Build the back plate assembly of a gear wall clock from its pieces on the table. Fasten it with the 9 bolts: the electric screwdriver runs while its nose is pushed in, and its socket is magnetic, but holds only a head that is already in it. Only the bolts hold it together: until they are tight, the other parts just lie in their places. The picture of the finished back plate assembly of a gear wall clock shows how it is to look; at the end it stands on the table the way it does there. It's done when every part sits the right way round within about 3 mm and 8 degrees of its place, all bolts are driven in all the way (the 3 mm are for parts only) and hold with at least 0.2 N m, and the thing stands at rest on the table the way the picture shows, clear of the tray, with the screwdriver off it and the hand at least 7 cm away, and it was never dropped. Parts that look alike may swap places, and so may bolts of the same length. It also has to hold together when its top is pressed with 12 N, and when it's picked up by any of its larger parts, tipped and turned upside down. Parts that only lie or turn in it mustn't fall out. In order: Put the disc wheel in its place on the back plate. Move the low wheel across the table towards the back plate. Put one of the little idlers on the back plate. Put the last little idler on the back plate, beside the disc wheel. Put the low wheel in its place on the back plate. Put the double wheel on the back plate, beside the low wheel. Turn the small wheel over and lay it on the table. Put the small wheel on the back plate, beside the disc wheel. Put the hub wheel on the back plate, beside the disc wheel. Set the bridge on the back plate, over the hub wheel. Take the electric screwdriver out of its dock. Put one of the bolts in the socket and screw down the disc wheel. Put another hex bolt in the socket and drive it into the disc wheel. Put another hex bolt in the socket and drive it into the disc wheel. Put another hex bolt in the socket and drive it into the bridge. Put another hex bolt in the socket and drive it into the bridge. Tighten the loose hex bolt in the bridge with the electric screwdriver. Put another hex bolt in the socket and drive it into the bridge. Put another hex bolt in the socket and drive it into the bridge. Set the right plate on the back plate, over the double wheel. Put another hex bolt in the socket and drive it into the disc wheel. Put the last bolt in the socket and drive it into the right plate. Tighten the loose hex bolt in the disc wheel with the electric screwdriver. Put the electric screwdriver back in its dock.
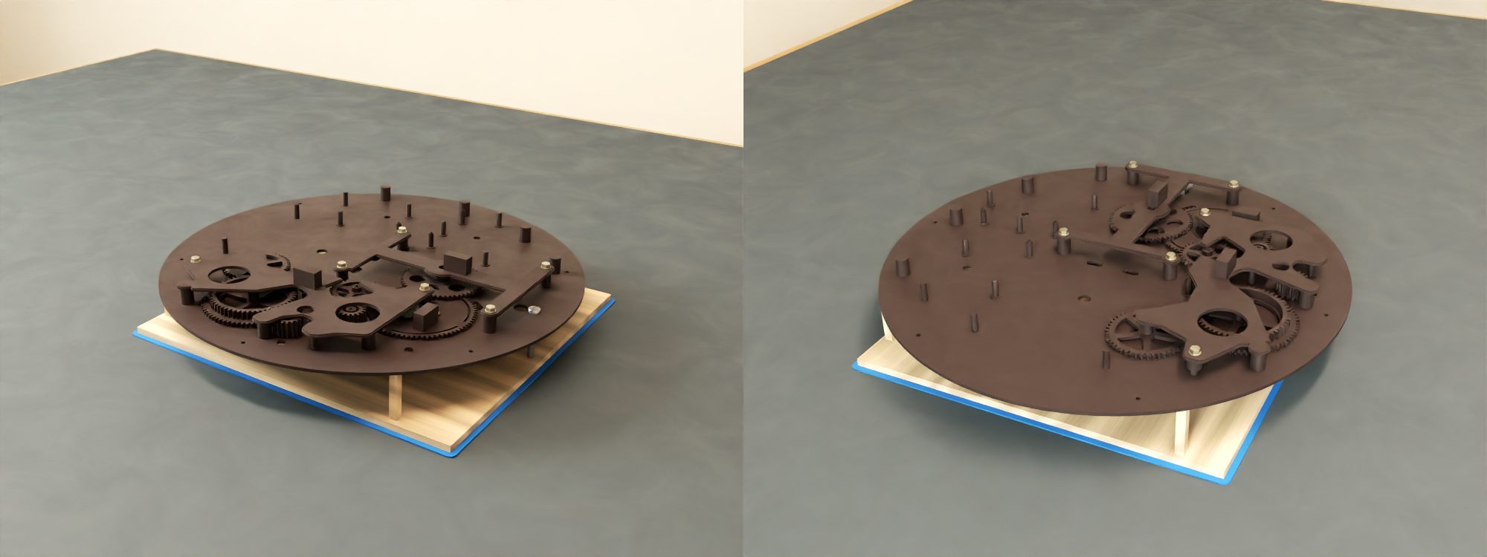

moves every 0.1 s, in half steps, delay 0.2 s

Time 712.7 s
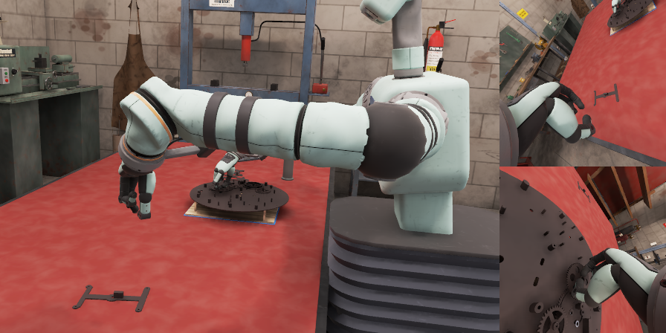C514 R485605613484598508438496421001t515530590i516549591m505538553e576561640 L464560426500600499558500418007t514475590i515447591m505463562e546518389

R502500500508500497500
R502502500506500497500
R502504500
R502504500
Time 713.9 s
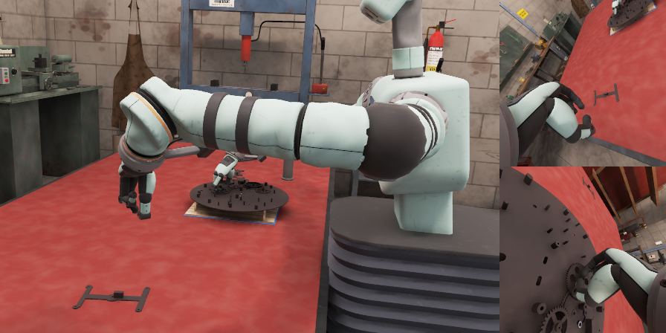C514 R485607613486598512438501421000t515531590i515548591m505538553e575561640 L464560426500600499558500418007t514475590i515447591m505463562e546518389

hold
hold
Rt500503499i500497499
Rt500501500i500499500
Rt500499500i500501500
Rt500498500i500502500
Rt500497500i500503500
Rt500495500i499505500m500499502
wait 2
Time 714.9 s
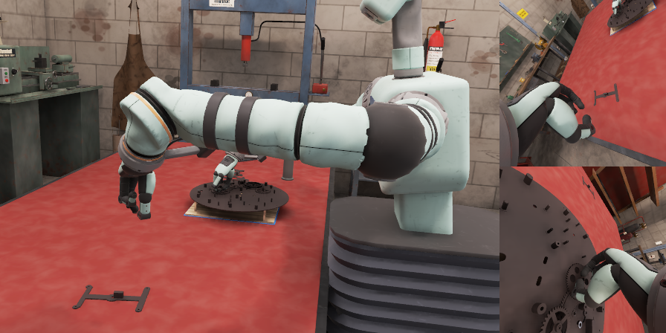C514 R485607613486598512438501421003t515529590i515551591m505538553e575561640 L464560426500600499558500418007t514475590i515447591m505463562e546518389

hold
Rt500499500
hold
R502492502
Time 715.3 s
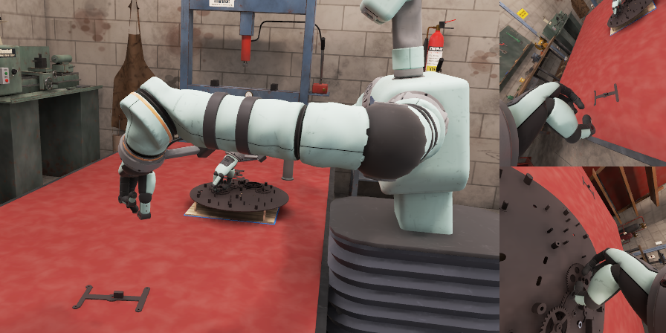C514 R485607613486598512438501421008t515525590i515554591m505537554e575561640 L464560426500600499558500418007t514475590i515447591m505463562e546518389

R502486502
R504482499m500500503
R504478499i500500501m500500505
R500474502m500500505
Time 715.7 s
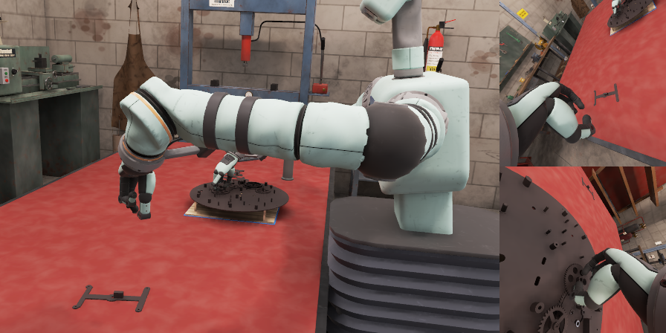C514 R485605613486598512438501421008t515525590i515554591m505537555e575560640 L464560426500600499558500418007t514475590i515447591m505463562e546518389

R500476500m500500505
R502486500
hold
hold
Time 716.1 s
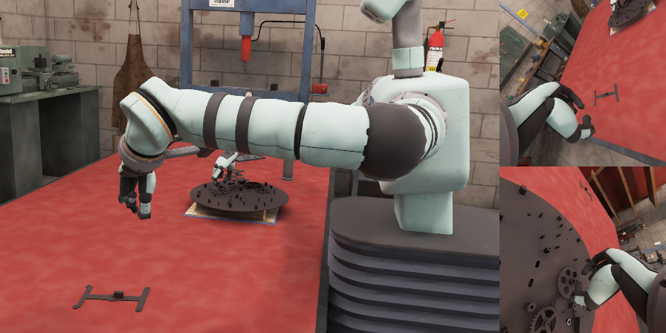C514 R485601613486598512438501421008t515525590i515554592m505536561e575558641 L464560426500600499558500418007t514475590i515447591m505463562e546518389

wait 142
Li500499501
Lt500504506i499493508m499500507
Lt500516513i500481514m499496523
Lt501529513i501473512m499474539
Lt499527507i504475505m501455534
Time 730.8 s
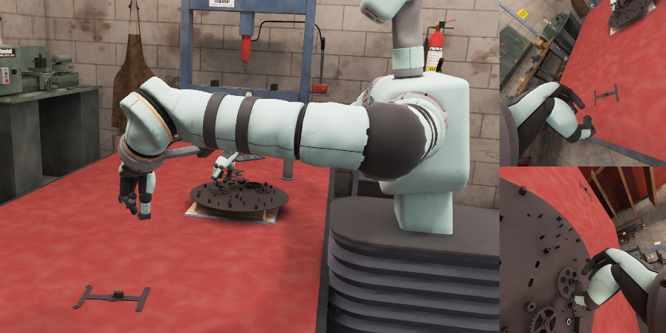C514 R485601613486598512438501421008t515525590i515554592m505536562e575558641 L464560426500600499558500418016t514480597i514438600m504464571e546518389

Lt498520501m503457520
Lt498510498i502493498m500474504
Lt499505499i502497499m500485500
hold
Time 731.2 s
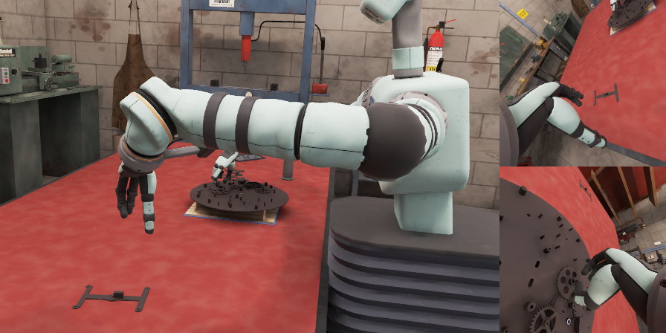C514 R485601613486598512438501421008t515525590i515554592m505536562e575558641 L464560426500600499558500418080t513509604i518413605m506419606e546518389

hold
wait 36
L502498502t500499500i501501500m500501499
R502484500 L496508511500496500500t500493501i501507500m500507499
R504468497 L490520524500492500500t500488501i500510500m500512500
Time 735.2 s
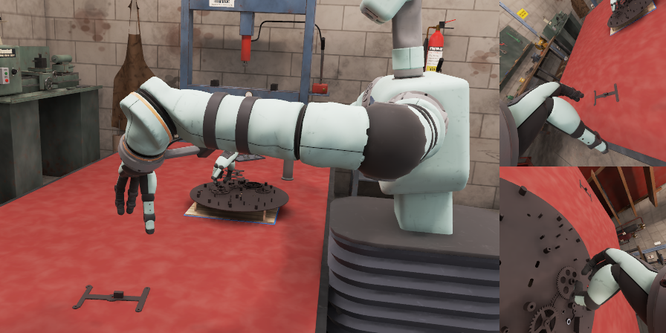C514 R485601613486598512438501421008t515525590i515554592m505536562e575558641 L464560426500600499558500418080t513510603i519413605m506411606e546518389

R509458492 L486532535500484500500t500485500i500508499m500513500
R516452489 L485542543500472502500t500488500i500509499m500513500
R521448482 L482548550498462502500t500488500i500511500m500512500
R523448478 L477552559500458500500t500486500i500512500m500512500
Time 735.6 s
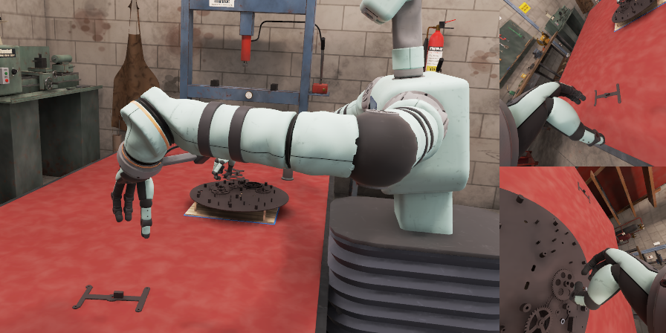C514 R486594612486598512438501421008t515525590i515554592m505536562e576553644 L461566432500600499566499425060t513497604i520424605m506424605e543522390

R522456476 L476558563500456502500t500493500i500512500m500511500
R520464474 L476564563500454502500t500496500i500505500m500505500
R519468479 L475564559500454502500t500497500i500504500m500504500
R515472483 L473562557500456502500
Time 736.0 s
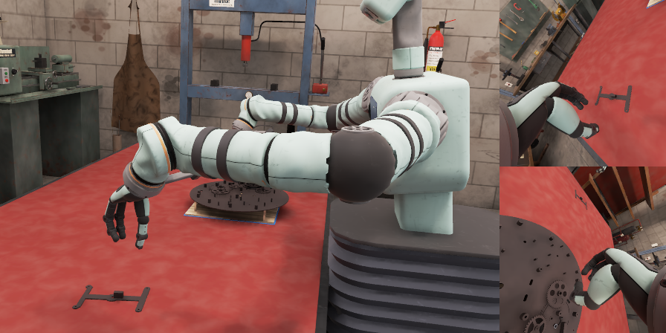C514 R491584607486598513438501421008t515525590i515554592m505536562e578547646 L455579444500600499586499449033t513484604i520438605m506438605e536530395

R511482490 L474558553498458502500t500499500i500501500m500501500
R506492497 L478552548498462502500t501491498i500505499m500505499
R504496499 L483548543500466502500t501483496i499509498m499509498
L490546536498470502500t501482495i499509498m499509497
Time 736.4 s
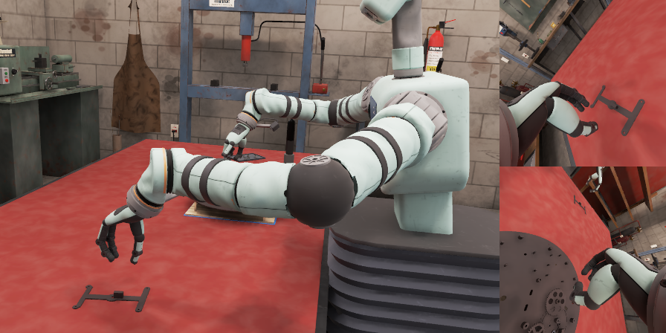C514 R493580604486598512438501421008t515525590i515554592m505536562e578545647 L449593456501600499598499480029t513482604i520441605m506440605e526542404

L496542525498476502500t499505502i500496501m500496501
L498538514500482502500t499512503
L499532508
L500524502
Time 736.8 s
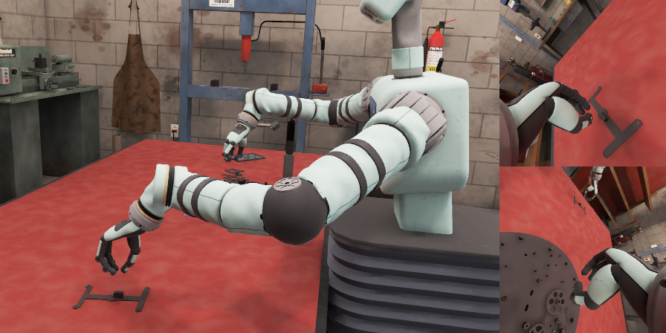C514 R493580604486598512438501421008t515525590i515554592m505536562e578545647 L447604464500600499600500500014t513472603i519445605m505445604e523551411

L500514500
hold
hold
hold
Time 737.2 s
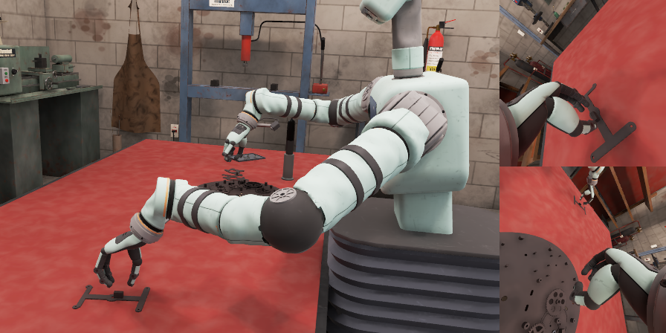C514 R493580604486598512438501421008t515525590i515554592m505536562e578545647 L446609464500600500600500502027t513480604i520441605m505441605e523553413

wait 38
L502504500
L500514500
L500518500
L502516498498500500500
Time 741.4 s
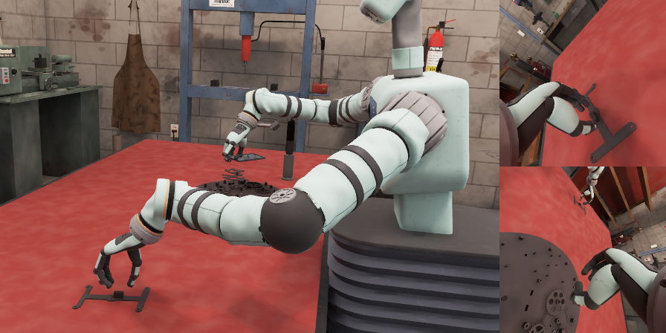C514 R493580604486598512438501421008t515525590i515554592m505536562e578545647 L446610464500600500600500502027t513481604i520441605m505441605e523554413

L502512498
L500510500
hold
L502500500
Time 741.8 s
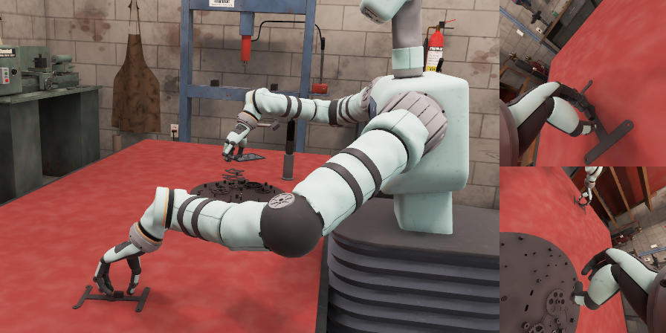C514 R493580604486598512438501421008t515525590i515554592m505536562e578545647 L446614464500600499600500502027t513481604i520441605m505441605e523556414

Lt500498500i500502500m500502500
Lt500495500i500505500m500505500
hold
Lt500496500i500505500m500505500
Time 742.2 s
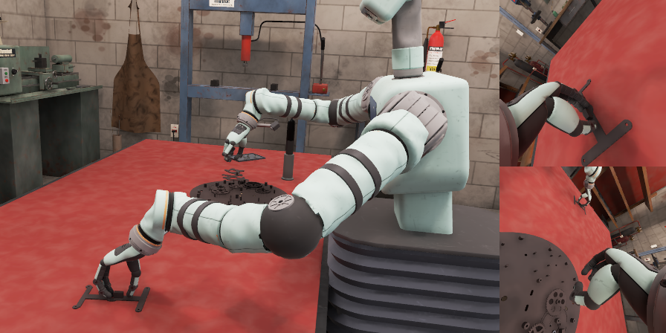C514 R493580604486598512438501421008t515525590i515554592m505536562e578545647 L446614464500600499600500502023t513479604i520443605m505443605e523556415

Li500502500m500501500
hold
Lt500499500i500501500m500501500
hold
Lt500499500
Lt500498499i500502499m500502499
hold
